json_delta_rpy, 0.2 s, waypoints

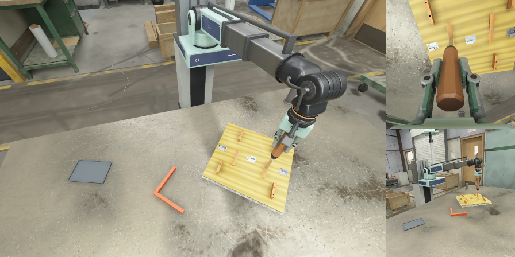R 796 25 195, 1 0 -100, -78 -63 -1, 27. Base. Camera 1029 -334 670, -61 16 -77, 26 96 -1

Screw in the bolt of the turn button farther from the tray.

{"arm": {"position": {"x": -0.4, "y": -0.4, "z": -4.5}, "rotation": {"roll": 0.1, "pitch": 0.0, "yaw": 0.0}, "grip": 0.10}}
